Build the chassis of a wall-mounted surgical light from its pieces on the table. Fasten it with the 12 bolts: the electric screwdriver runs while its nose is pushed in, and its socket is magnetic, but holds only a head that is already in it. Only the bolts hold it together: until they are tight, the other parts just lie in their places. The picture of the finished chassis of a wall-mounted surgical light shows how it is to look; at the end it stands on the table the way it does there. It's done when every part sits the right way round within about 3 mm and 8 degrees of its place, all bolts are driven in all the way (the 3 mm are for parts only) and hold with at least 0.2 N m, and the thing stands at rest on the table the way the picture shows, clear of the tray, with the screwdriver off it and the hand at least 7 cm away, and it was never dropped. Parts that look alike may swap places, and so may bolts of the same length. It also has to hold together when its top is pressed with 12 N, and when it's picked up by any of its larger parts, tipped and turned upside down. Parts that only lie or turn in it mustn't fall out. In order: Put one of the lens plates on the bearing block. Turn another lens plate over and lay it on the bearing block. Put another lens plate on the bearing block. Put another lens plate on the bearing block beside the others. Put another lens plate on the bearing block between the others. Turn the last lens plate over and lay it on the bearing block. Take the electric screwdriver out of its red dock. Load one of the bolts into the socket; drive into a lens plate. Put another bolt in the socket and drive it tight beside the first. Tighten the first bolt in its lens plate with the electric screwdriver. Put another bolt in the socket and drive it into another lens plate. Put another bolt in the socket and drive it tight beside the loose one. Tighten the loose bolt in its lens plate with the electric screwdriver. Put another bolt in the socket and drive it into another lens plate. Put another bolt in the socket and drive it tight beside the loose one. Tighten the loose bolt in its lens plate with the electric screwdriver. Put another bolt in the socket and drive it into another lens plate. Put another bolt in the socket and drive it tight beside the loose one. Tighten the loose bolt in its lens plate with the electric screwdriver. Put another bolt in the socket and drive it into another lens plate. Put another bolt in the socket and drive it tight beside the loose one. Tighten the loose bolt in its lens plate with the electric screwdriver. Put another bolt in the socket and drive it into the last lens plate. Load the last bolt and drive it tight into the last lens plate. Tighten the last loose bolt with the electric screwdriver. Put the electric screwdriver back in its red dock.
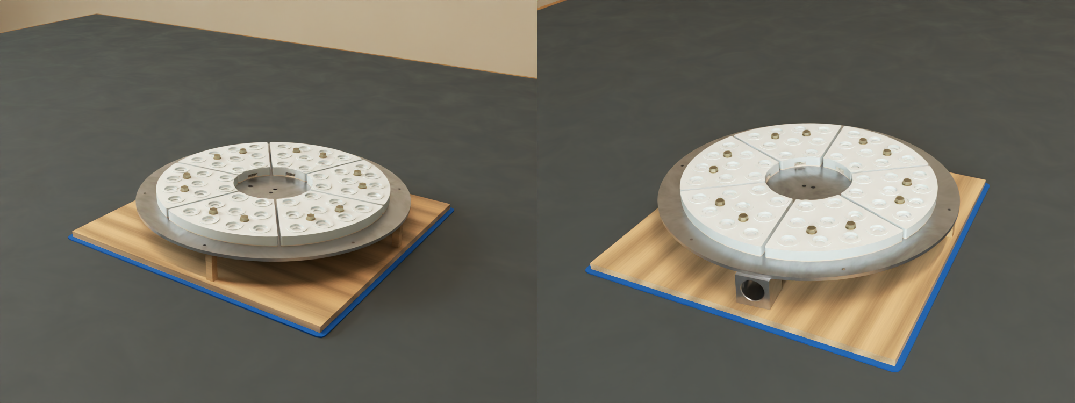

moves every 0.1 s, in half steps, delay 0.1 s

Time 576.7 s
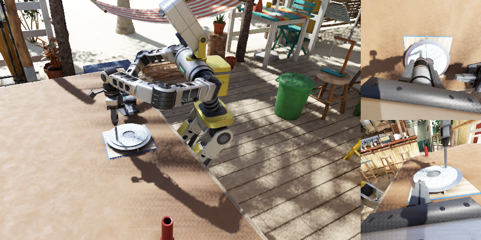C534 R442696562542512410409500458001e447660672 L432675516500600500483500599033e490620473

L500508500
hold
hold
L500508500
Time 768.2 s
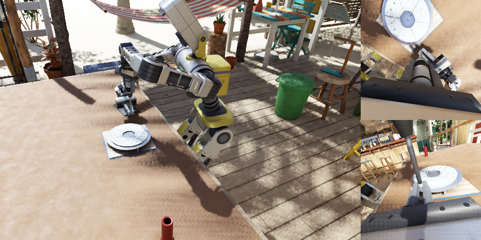C534 R442696562541513410409500458010e451666673 L442663563500600501418500558033e476606499

R492506521508500497500 L502496494
R488508530515504495500 L508496486
R487508540524506492500 L512498479
R488508547537508488500 L516500470
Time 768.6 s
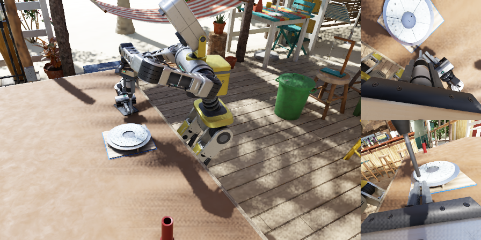C534 R440697569540521411408508461007e452662677 L443663561500600500418500558033e477605496

R487512555549514485500 L523504457e525496458
R485514561558520482500 L528510449
R485516567566526478500 L532514446
R483518573573532479500 L531516448
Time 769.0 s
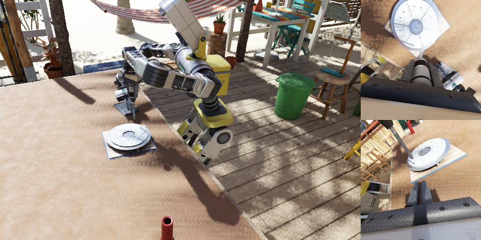C534 R437701582532553421407533484007e453647684 L449665550500600500418500558033e483606486

R484516575574538481500e501428513 L528518455
R483514577572544487500 L524518466e525508469
R481512576570548491500 L515514478
R484512575568550496500 L507508488
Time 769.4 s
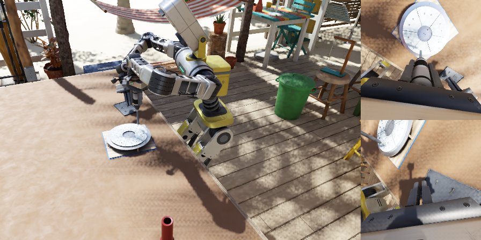C534 R433704599518585451414538534007e454633686 L454669542500600500418500558033e488608479

R485516573562550500500 L504508495
R485514567556548505500
R489514556547542505500 L500500500
R492514544536534505500
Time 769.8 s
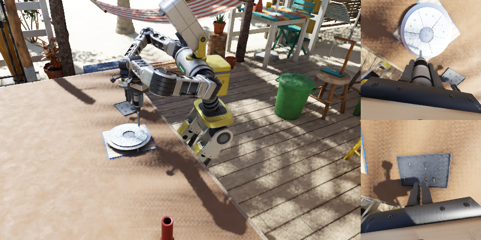C534 R429707613505599486434514574007e452627684 L455670541500600500418500558033e489609478

R494514532526524506500
R496512522518516505500
R499510513510508502500
R500508504504504501500
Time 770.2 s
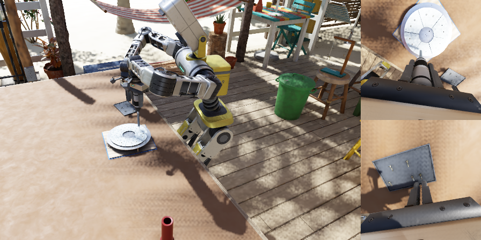C534 R428709619500600500444500583007e450626682 L455670541500600500418500558033e489609478

hold
hold
hold
hold
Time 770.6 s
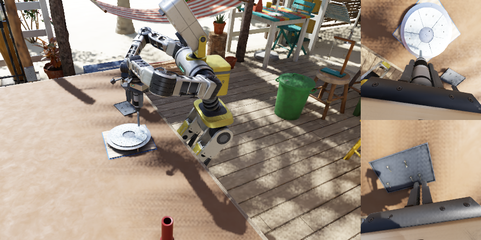C534 R428710619500600500445500583007e450627682 L455670541500600500418500558033e489609478

hold
hold
hold
hold
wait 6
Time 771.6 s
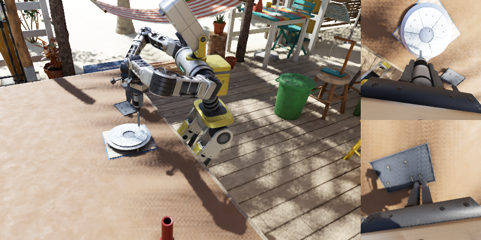C534 R428710619500600500445500583007e450627682 L455670541500600500418500558033e489609478

hold
hold
hold
hold
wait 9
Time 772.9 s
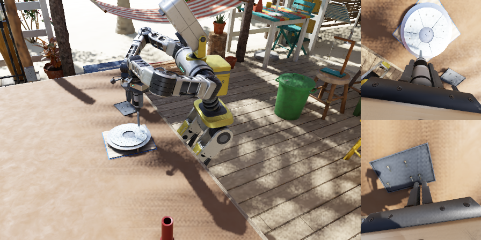C534 R428710619500600500445500583007e450627682 L455670541500600500418500558033e489609478

hold
hold
hold
hold
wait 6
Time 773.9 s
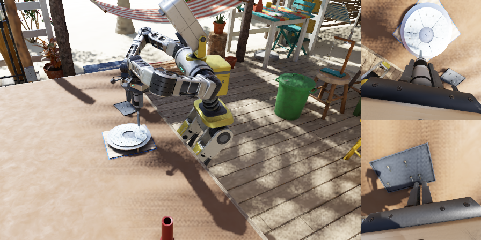C534 R428710619500600500445500583007e450627682 L455670541500600500418500558033e489609478

hold
hold
hold
hold
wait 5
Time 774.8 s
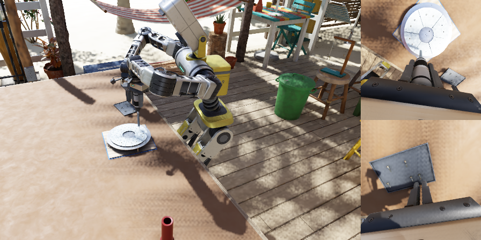C534 R428710619500600500445500583007e450627682 L455670541500600500418500558033e489609478

hold
hold
hold
hold
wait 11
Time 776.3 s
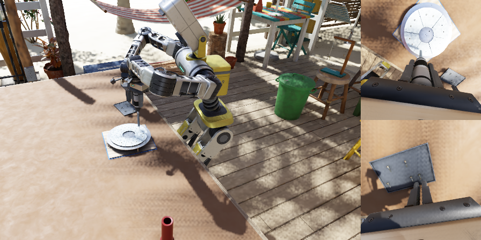C534 R428710619500600500445500583007e450627682 L455670541500600500418500558033e489609478

hold
hold
hold
hold
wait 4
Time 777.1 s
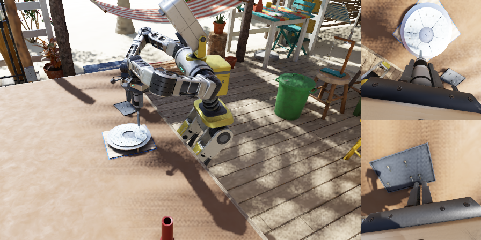C534 R428710619500600500445500583007e450627682 L455670541500600500418500558033e489609478

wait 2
R500502500
R498504499500498500500 L501500503
R496506499 L502502505
R496508499500496500500 L504504506
R497510497500496500500
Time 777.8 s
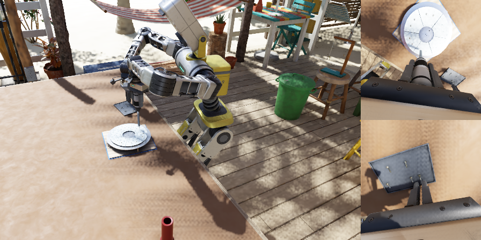C534 R428711618500600500444500583007e449627681 L455671542500600500418500558033e488609478

R495512496500496500500 L502502501
R496514499500496500500 L500502500
R498512499 L500502500
R498510499 L500502500
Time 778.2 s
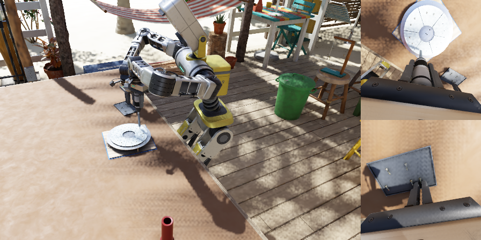C534 R427714618500600500441500581007e448628680 L455672542501600500418500558033e488609478

R500508500 L500504500
R500506500e501512503 L500504500
R500504500 L500502500
L500500500
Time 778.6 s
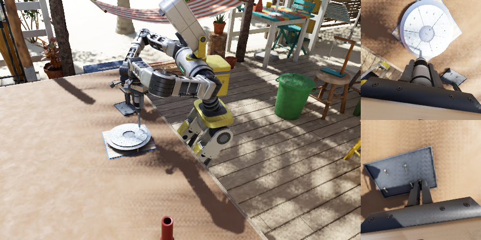C534 R427715618500600500441500581007e448630680 L455673542501600500418500558033e488610478

R500502500500500500493 L500502500
hold
L500502500
L499504502
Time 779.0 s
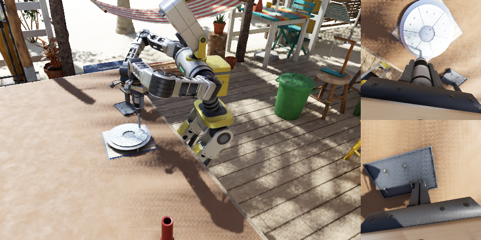C534 R427715618500600500441500581001e448630680 L455674542500600500418500558033e488611478

L500504500
L502506501
L502510501
hold
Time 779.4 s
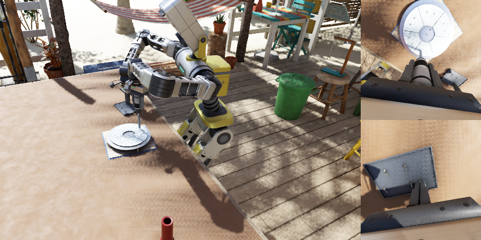C534 R427715618500600500441500581001e448630680 L455674542500600500418500558033e488611478

L500508500
hold
hold
hold
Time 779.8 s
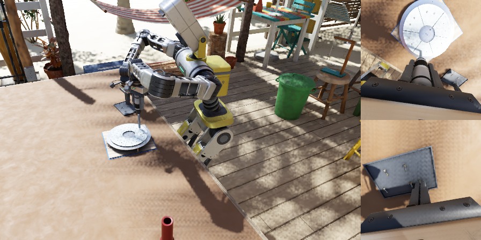C534 R427715618500600500441500581001e448630680 L455674542500600500418500558033e488611478

hold
hold
hold
hold
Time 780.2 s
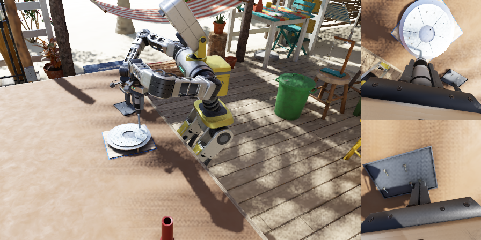C534 R427715618500600500441500581001e448630680 L455675542500600500418500558033e488611478

hold
hold
hold
hold
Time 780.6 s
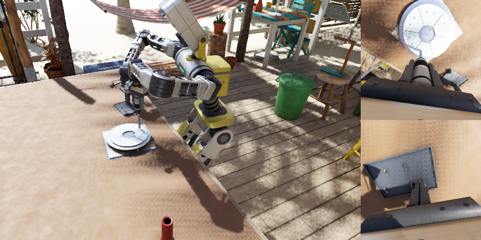C534 R427715618500600500441500581001e448630680 L455675542500600500418500558033e488611478

hold
L500506500
hold
hold
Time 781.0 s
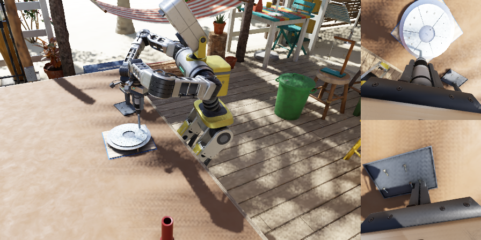C534 R427715618500600500441500581001e448630680 L455675542500600500418500558033e488611478

L500506500
hold
hold
L500506500
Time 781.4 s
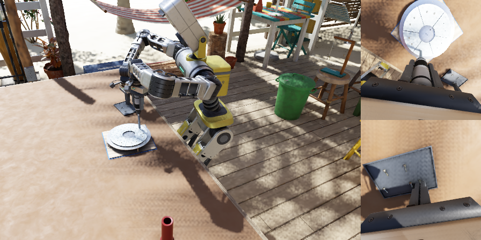C534 R427715618500600500441500581001e448630680 L455675542500600500418500558033e488611478

hold
L500504500
L500500500
L500498500
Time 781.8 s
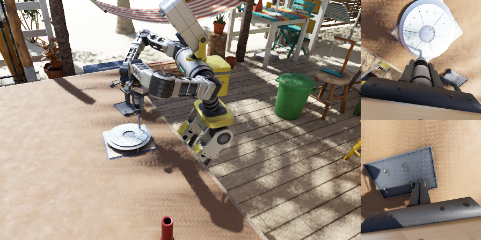C534 R427715618500600500441500581001e448630680 L455675542500600500418500558033e488611478

L500498500
hold
hold
hold
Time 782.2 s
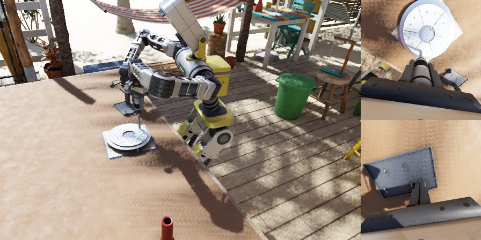C534 R427715618500600500441500581001e448630680 L455674542500600500418500558033e488611478

hold
hold
hold
hold
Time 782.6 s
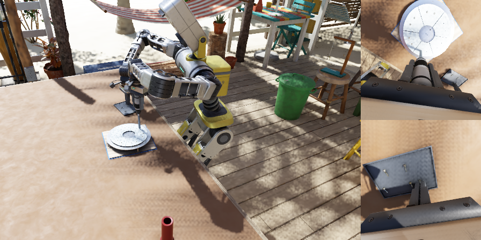C534 R427715618500600500441500581001e448630680 L455674542500600500418500558033e488611478

hold
hold
hold
hold
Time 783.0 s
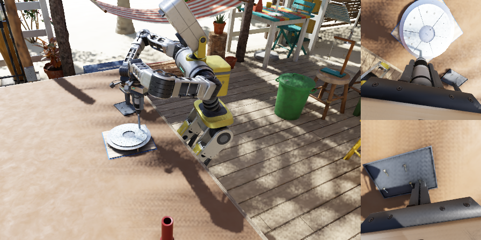C534 R427715618500600500441500581001e448630680 L455674542500600500418500558033e488611478

hold
R500500500 L500496500
R500498500 L500492500
R501492498498498499500 L497488503
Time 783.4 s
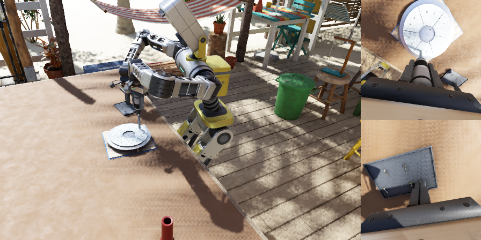C534 R427715618500600500441500581001e448630680 L455674542501600500418500558033e488611478

R503486493494494498500 L495482507
R505484482486486497500 L491476512e493482512
R504484472479480494500e511508515 L486470518
R508484462469472492500 L478462528
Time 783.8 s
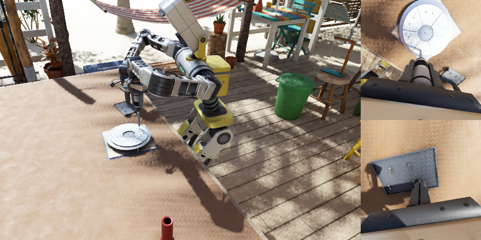C534 R428712615502600493435507576001e450630682 L454670544500600500418500558033e486608481

R512482453460464493500 L471458536e479478537
R513480443451458494500 L469456542
R516482436444452495500 L468464543
R516482431438452500500 L470472540
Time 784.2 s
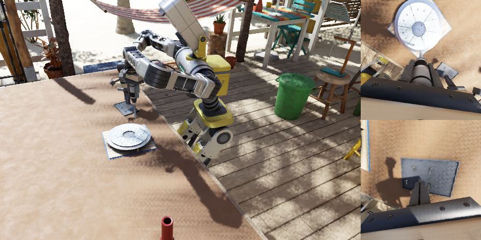C534 R430708604514592464418531548001e452634685 L448661552501600500418500558033e481604490

R516480431434454505500 L473478537
R518478432432458510500 L483488528
R517476434430462514500 L488496519
R514476435429466518500 L491500512
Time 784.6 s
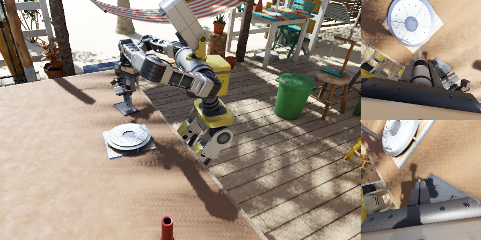C534 R434704588529566431408539499001e453644685 L443658559501600500418501558033e478603497

R514476435428470519500 L495502507
R516478437435478518500 L499502504
R519482441444484517500
R518486447456488515500
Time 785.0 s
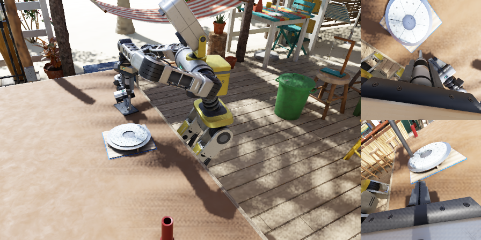C534 R437699574538531413408517466001e452659679 L441658561500600500418500558033e477604498

R516488453465492512500
R514492463477496508500
R512496470488498504500
R509498478
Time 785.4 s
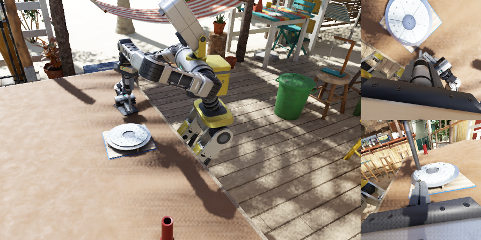C534 R441696565541513410409501459001e452666674 L441658561500600500418500558033e477604498

R508498486
R505498493
hold
hold
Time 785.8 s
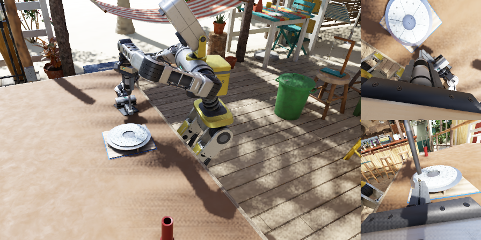C534 R442696562541512410409501459001e451667673 L441658561500600500418500558033e477604498

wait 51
L501500503
L500504504
L501508509
L500510511
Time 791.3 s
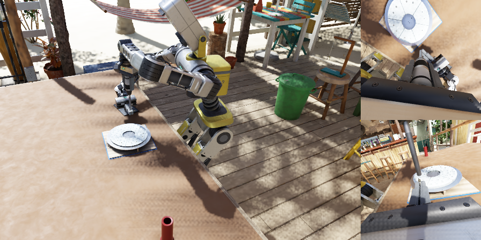C534 R442696562541513410409501458001e451667673 L442659562501600500418500558033e477604499

L501508509
L500506504
L500504500
L500504500
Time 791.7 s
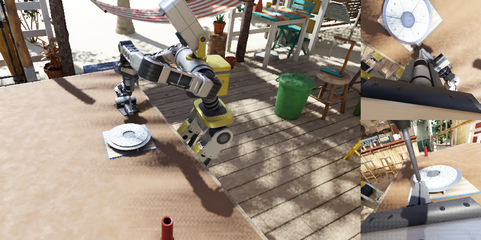C534 R442696562541513410409501458001e451667673 L442661563501600500418500558033e476605499

L500504500
L500506500
L500508500
L500510500
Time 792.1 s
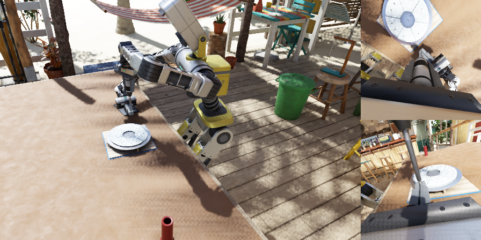C534 R442697562541513410409501459001e451667673 L442662563501600500418500558033e476605499

L501512498
L501512498
L500510500
hold
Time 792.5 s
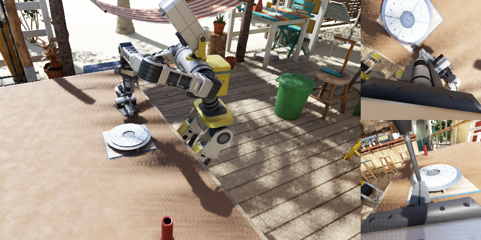C534 R442697562541514410409501459001e451667673 L442663563501600500418500558033e476606499

L500506500
L503502499
L503500499
L502498501
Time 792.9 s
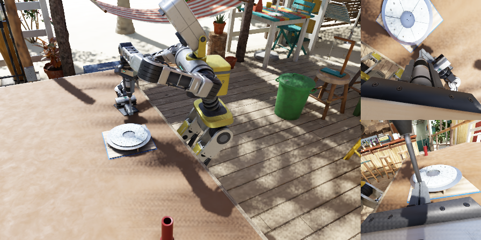C534 R442696562541513410409501459001e451667673 L442663563500600500418500558033e476605499

hold
hold
L500502500
hold
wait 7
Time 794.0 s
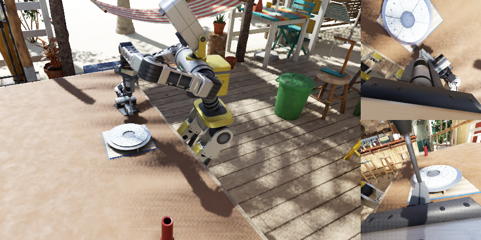C534 R442696562541513410409501458001e451667673 L442662563500600500418500558033e476605499

hold
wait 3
R500500500500500500514
R500500500500500500508
hold
